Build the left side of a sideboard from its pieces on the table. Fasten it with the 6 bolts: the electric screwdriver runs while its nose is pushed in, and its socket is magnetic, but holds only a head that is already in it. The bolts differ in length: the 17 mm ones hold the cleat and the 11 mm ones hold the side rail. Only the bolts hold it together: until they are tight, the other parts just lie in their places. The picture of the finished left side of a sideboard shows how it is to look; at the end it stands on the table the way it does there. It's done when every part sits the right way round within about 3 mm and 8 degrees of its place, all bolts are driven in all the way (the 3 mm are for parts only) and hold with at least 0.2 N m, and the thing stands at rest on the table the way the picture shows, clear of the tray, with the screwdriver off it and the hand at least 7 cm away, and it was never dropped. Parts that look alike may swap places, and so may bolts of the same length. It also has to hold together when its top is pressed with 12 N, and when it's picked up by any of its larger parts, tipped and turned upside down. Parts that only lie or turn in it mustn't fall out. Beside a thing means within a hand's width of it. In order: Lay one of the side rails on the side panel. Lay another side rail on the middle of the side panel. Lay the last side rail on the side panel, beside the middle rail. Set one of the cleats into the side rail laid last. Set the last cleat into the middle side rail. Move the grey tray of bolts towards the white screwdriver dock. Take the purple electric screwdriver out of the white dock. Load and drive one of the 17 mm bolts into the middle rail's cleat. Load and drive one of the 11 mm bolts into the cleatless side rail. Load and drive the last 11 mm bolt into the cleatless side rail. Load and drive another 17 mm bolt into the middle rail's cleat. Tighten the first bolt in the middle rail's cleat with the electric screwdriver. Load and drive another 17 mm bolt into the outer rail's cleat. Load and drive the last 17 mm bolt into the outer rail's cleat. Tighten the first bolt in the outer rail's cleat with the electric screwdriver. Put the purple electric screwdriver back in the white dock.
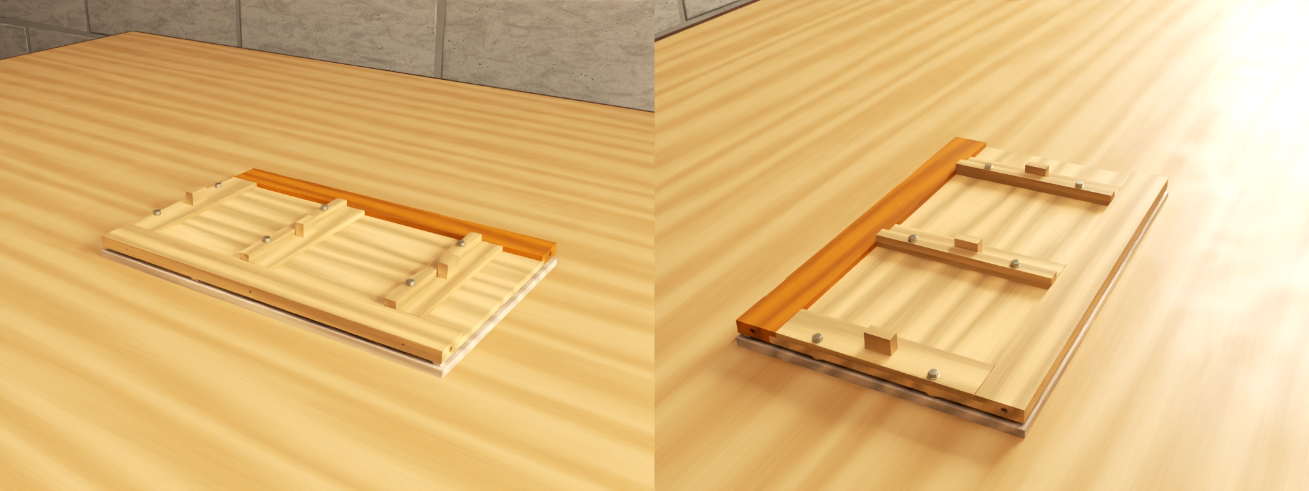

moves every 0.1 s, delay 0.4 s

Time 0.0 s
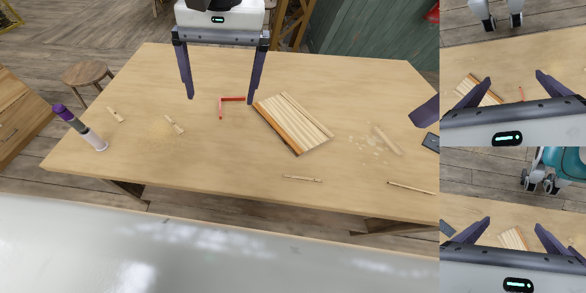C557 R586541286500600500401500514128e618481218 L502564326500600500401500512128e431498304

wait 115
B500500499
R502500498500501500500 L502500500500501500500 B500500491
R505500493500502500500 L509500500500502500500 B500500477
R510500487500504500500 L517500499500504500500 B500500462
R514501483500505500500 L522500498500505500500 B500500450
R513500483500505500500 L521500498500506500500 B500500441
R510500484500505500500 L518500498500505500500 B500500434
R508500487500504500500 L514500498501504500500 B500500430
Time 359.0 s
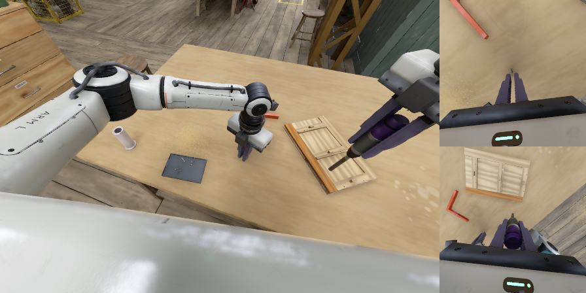C557 R580575298500600500529500404029e634532251 L525631324500600500576500435010e451550312

L500506500
L500506500
L500505500
L500504500
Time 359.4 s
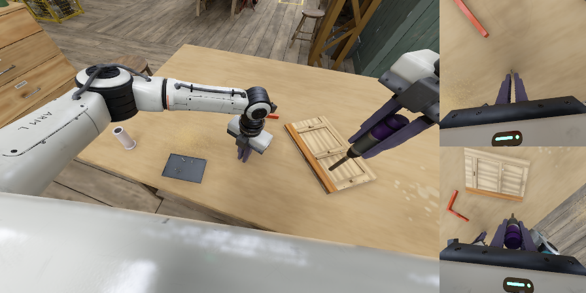C557 R580575298500600500529500404029e634532251 L525633324500600501578500438010e451551312

hold
L500502500
hold
L500501500
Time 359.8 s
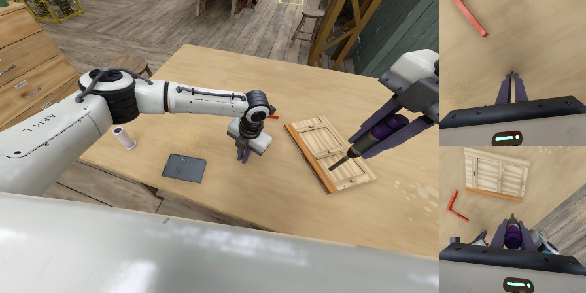C557 R580575298500600500529500404029e634532251 L525635324500600501578501437010e452552311

L500500500
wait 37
L500501500
L500501500500499500490
hold
L500501500500500500500
hold
hold
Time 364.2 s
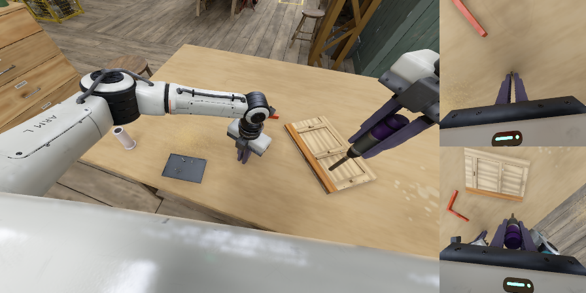C556 R580575298500600500529500404029e634532252 L525636324500600501578500438010e452552311

hold
hold
hold
R498500502500498501500 L500498500
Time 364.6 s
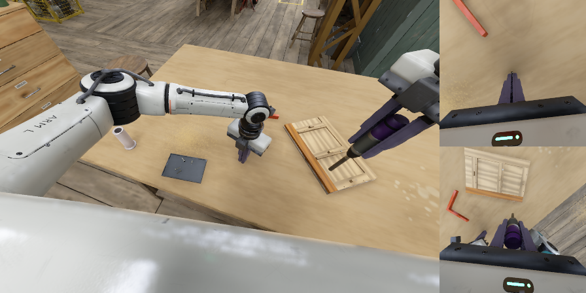C557 R580575298500600500529500404029e634532252 L525636324500600501578501438002e452552311

R494502506499494505500 L501492500500501499500
R488505511498488509500 L501486500502504495500
R482509516498482514500 L499486499504509489500
R478512520499478519500 L498487498506513484500
R476515524501475521500 L497488495508515482500
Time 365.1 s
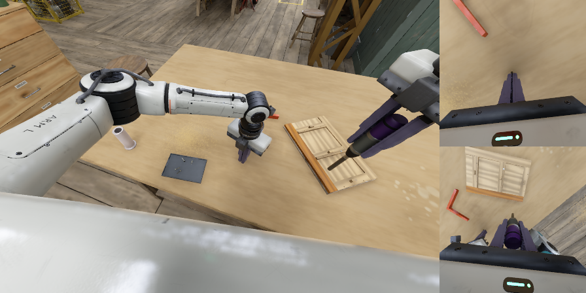C557 R579575300497600499533501406029e633533252 L526634324501600501578500437002e451552312

R476517526503475522500 L496490490510516481500
R474519525505475523500 L494494487511516480500
R474520523507476524500 L495496487512515481500
R474520522508478524500 L498495490513514483500
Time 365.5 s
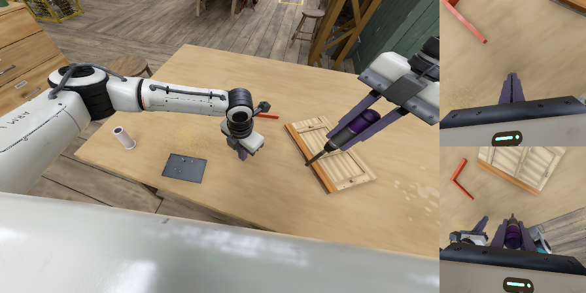C557 R570581308471595492561511421029e631538256 L525628322523597509564492424002e434551312

R476519520509481522500 L502494494512512485500
R479518516509485519500 L504494497510509487500
R483516511508489514500 L505494499508507491500
R487513506505494508500 L506494501505504495500
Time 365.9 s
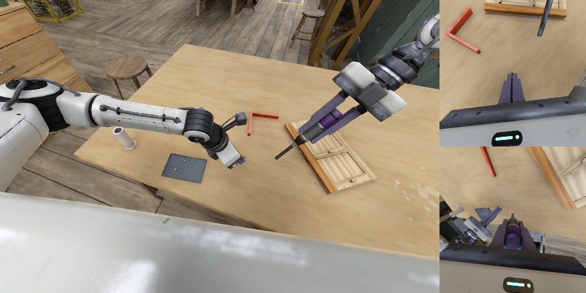C557 R559590318443580483575542449029e626549263 L522625317552584518542493410002e413555305

R492509502502497504500 L506495502502501498500
hold
R499500500
R500499500
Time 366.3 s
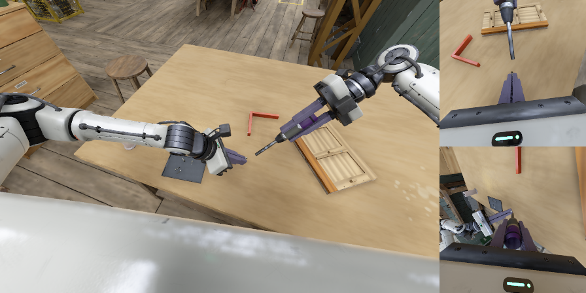C557 R551597324430568479571563468029e621557267 L524623316565573521531499405002e407558301

L500500500
hold
hold
hold
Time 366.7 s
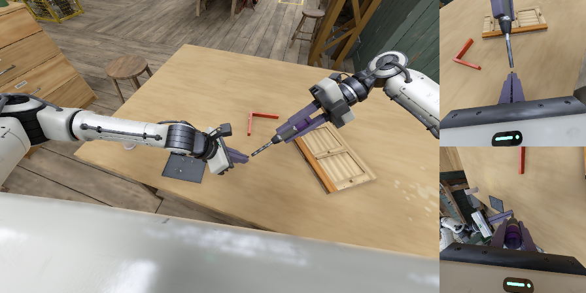C557 R550599324429567479570564469029e620557267 L525622317566572521531500405002e407558301

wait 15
L502498500
L505497499501501499500
R500499499 L506496500
L504497501500500500500
R501498499 L502497501
L502497500
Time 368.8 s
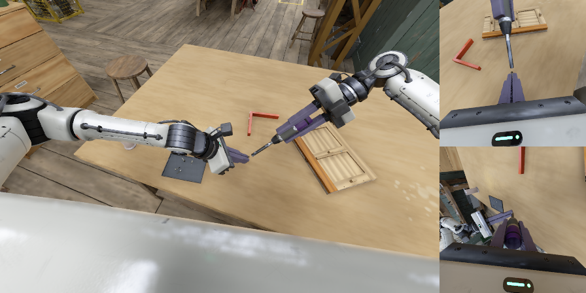C557 R550599324429567479570564469029e620557267 L526621316566572521531500405002e408558302

R500499500 L502498500
L502500501
L503500501
L502501500
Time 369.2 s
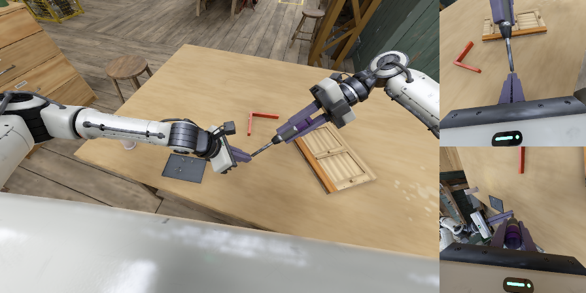C557 R550598323429568479570564469029e620557267 L528620317566572521531500405002e409557302

L502500500500500502500
L501499500499500505500
L501498500497500508500
L500498500496500510500
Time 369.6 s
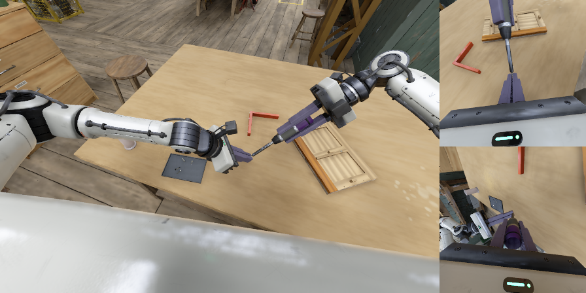C557 R550598324430568479571564469029e621557267 L528620317566572521531500405002e410558303

R498500499505495503500 L501497500497500510500
R498500499512488505500 L501497500498500507500
R498500499517483507500 L501498500499500503500
R498501500521480507500
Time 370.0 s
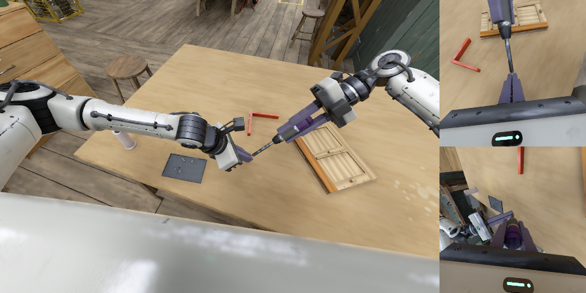C557 R550598324430568479571563469029e621557267 L528620317557581518531500405002e416552307

R498501500522479508500
R498501499522478508500
R499500499523478508500 L501498500
R499500500523479508500 L500498501
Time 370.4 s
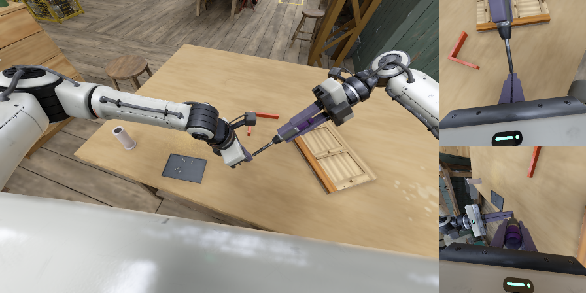C557 R551599324429568479569573503029e620559267 L528620317550585516531500405001e420549309

R500500500522479507500 L501498501
R500500500522479507500 L502498500
R499501500522478507500 L502498500
R499501500522479507500 L502497500
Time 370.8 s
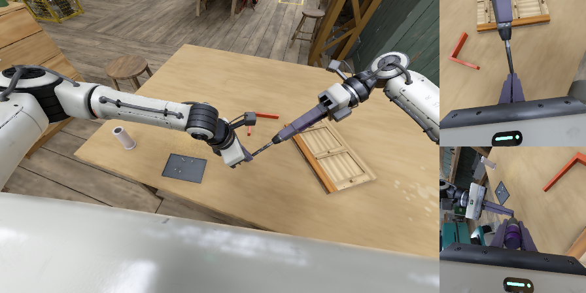C557 R551599324429567479552571548029e619561267 L528619317550585516531500405001e420549309

R498501500515486505500
hold
R499501499
hold
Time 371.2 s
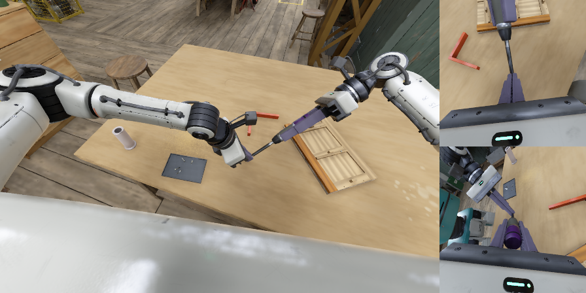C557 R551599324428566478523552582029e618562267 L528619317550585516531500405002e420549309

hold
hold
hold
hold
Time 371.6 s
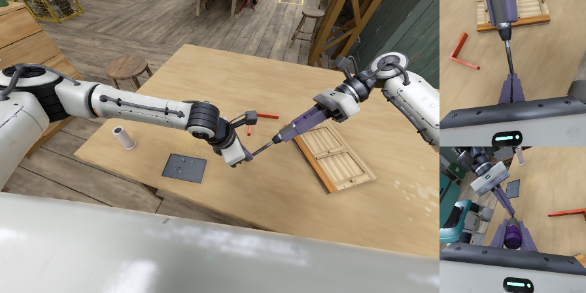C557 R551599324428566478518548586029e618563267 L528619317550585516531500405002e420549309

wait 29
L500500499
L500501499501501499515
L500501499500500500514
L500500500500500500500
hold
L499500500
L498499499
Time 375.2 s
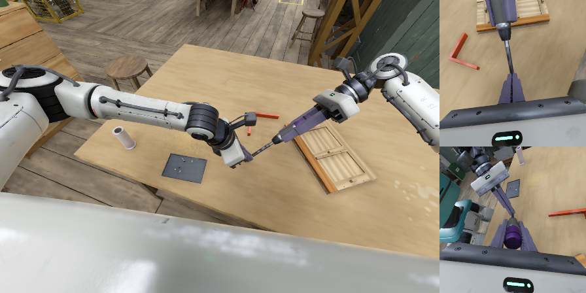C557 R551599324428566478518549585029e618563267 L529619316550585516531500405014e420549309

L498497500
L497496500
L497496499
L497495499
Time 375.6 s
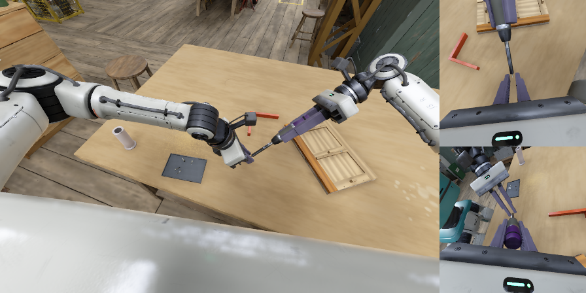C557 R551599324428566478518549585029e618563267 L528619316551585516531500405016e420549309

L498496499
hold
hold
hold
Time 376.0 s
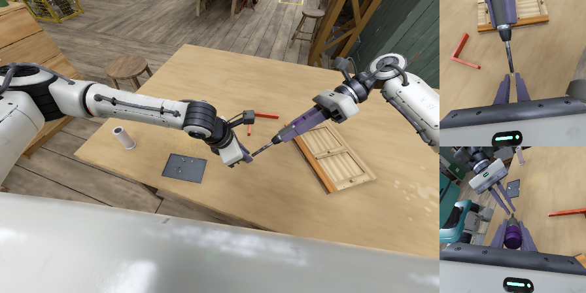C557 R551599324428566478519549585029e618563267 L527617316551585516531500405016e418548309

hold
L500500500
hold
hold
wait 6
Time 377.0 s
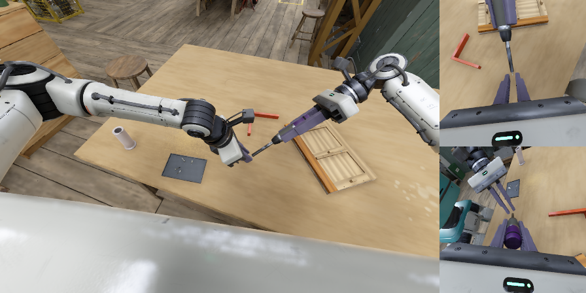C557 R551599324428566478519549585029e618563267 L527617316550585516531500405016e418548309

hold
hold
hold
hold
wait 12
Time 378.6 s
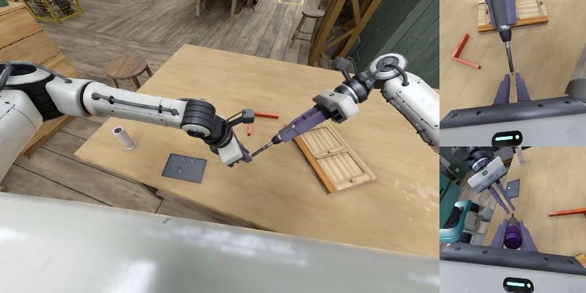C557 R551599324428566478519549585029e618563267 L527617316550585516531500405016e418548309

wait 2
R501498500 L499499500
R504492501 L498496499
R509486500500501499500 L495493499499499500494
R520485496497504495500 L491492498498497501500
R529487491494508491500 L487492497496494503500
R535490490493510488500 L483497499493490504500
